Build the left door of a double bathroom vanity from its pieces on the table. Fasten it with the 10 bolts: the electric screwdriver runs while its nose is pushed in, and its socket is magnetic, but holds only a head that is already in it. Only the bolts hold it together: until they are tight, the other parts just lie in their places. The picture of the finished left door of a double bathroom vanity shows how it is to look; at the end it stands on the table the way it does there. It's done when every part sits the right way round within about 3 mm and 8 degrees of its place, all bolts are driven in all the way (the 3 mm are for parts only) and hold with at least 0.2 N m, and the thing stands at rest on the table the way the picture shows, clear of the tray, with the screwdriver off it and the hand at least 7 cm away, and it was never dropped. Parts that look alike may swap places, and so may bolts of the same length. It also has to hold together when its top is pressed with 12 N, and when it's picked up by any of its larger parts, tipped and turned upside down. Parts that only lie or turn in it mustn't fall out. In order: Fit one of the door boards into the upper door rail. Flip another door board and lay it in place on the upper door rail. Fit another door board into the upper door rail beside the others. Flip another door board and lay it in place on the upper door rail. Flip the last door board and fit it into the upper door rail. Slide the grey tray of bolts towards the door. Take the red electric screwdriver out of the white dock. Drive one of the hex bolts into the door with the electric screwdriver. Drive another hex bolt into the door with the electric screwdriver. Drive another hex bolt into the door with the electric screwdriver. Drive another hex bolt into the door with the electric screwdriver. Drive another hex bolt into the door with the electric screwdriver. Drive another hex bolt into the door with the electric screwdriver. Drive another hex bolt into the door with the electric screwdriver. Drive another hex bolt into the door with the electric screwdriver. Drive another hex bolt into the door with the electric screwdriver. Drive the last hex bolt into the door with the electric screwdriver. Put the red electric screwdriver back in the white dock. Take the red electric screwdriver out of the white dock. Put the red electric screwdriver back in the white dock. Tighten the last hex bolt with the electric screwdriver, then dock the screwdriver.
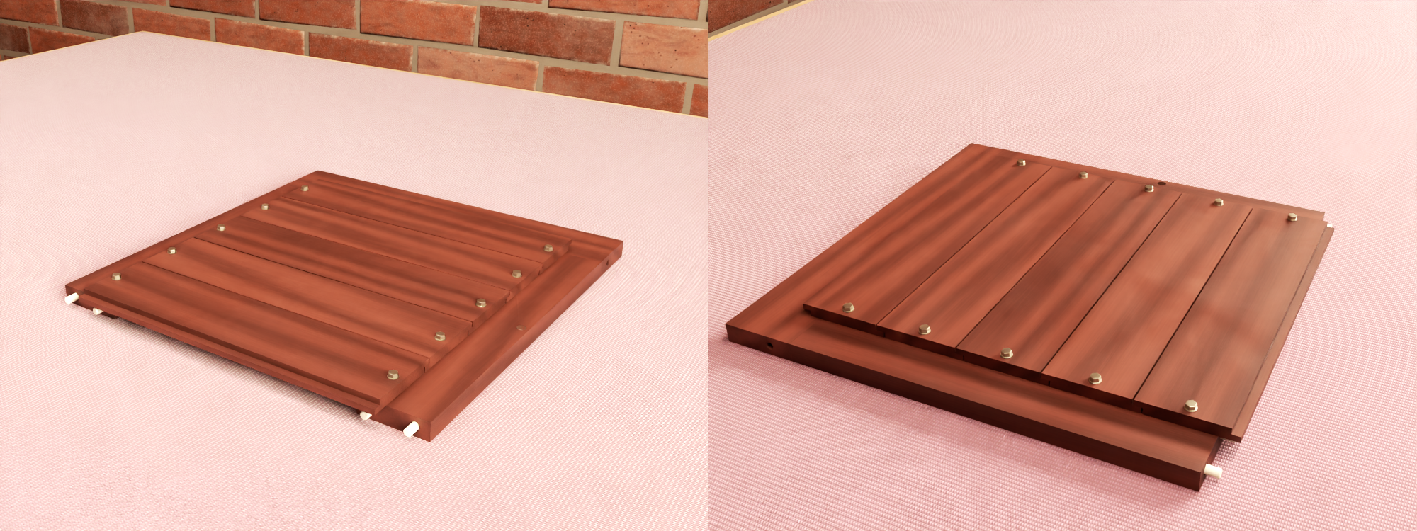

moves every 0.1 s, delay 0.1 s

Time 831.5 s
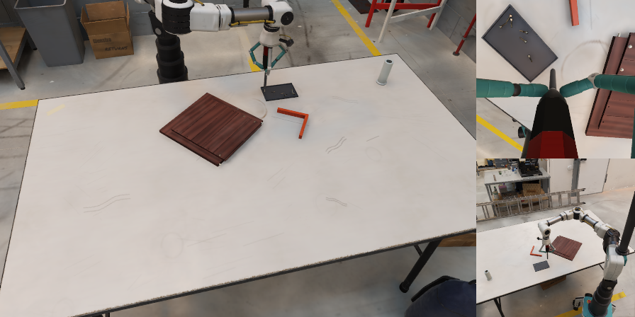C549 R527722561497600498414496449017t500483666i512506666m486509667e452638525

R459498451497491496500
R456498447497490496500
R454498446497490497500
R455498446496489497500e435503483
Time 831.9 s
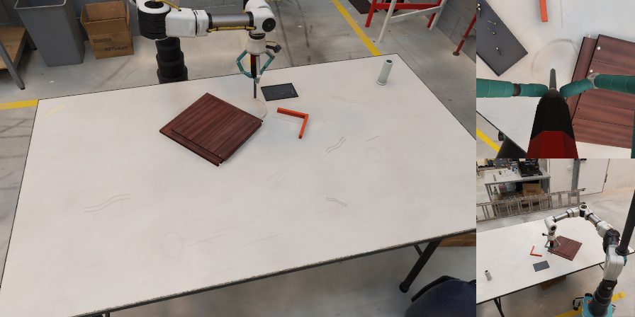C549 R513722543502600495420499440017t500483666i512506666m486509667e430638515

R455498447496489497500
R455498448496489497500
R454499448496490497500
R455498446495490497500
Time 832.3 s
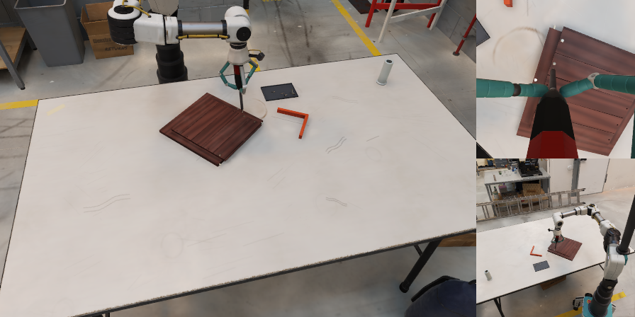C549 R499722525507599491428499430017t500483666i512506666m486509667e408640512

R455497446495490497500
R455497447495490497500
R456498448495490497500
R458498449495490498500e446513509
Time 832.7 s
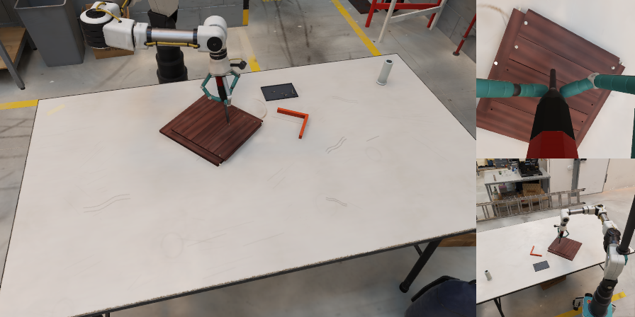C549 R486722510511599488435498424017t500483666i512506666m486509667e393642512

R460498452495491498500
R463497456496491498500
R466497460496492498500e463510511
R470497465496493499500
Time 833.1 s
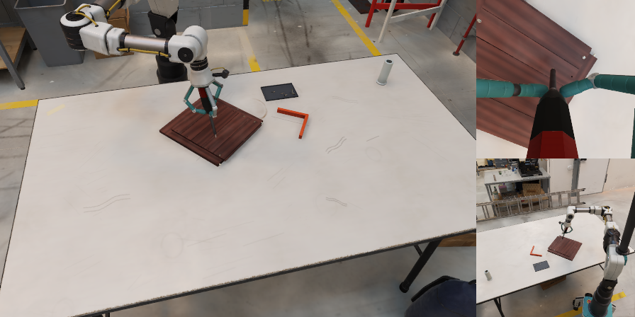C549 R473722494515598484444496417017t500483666i512506666m486509667e376645516

R477498473497495499500
R487497485
hold
R497497500
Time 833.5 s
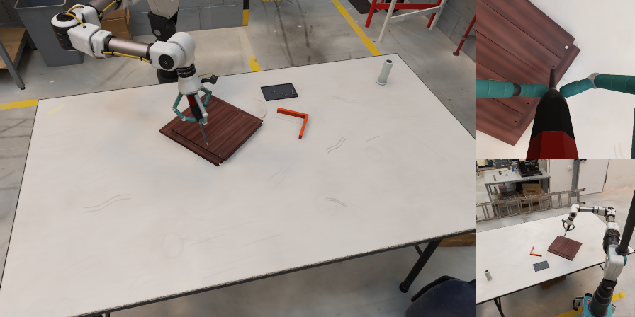C549 R467722485517597483448494415017t500483666i512506666m486509667e368647519

hold
hold
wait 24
R501499501
R505504499
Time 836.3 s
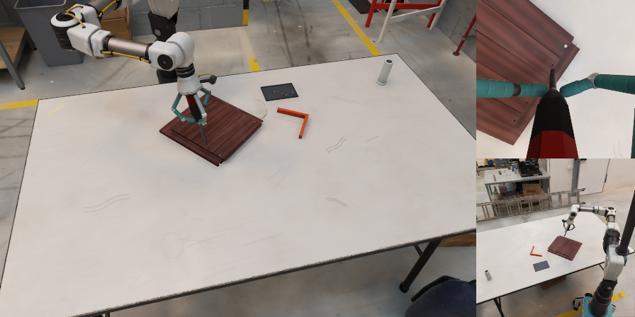C549 R466722485517597482448494415017t500483666i512506666m486509667e368647519

R507509498501500500500
R506511499
R503509500
hold
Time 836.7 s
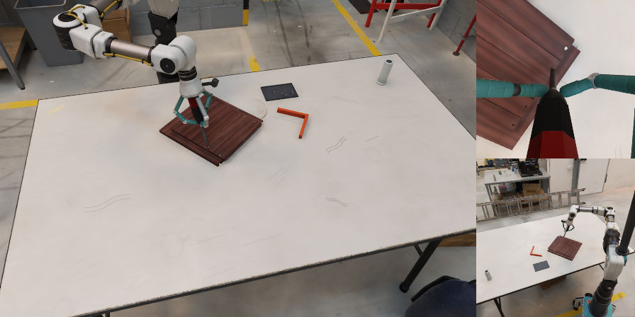C549 R468726484517597483448494415017t500483666i512506666m486509667e370647518

hold
hold
hold
hold
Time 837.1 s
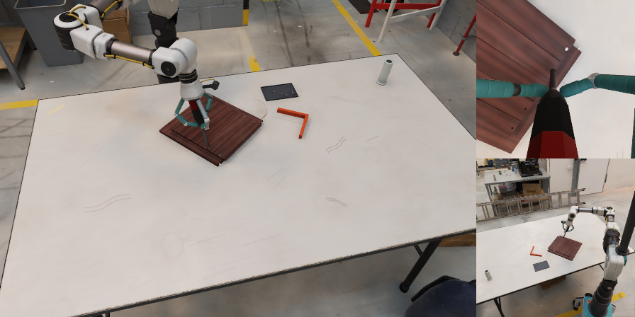C549 R468727484517597483448494415017t500483666i512506666m486509667e370647518

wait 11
Ri497497498
hold
hold
hold
hold
hold
hold
hold
hold
hold
Ri497498498
R500498501
hold
hold
R500499501
R499499502
hold
R498498502
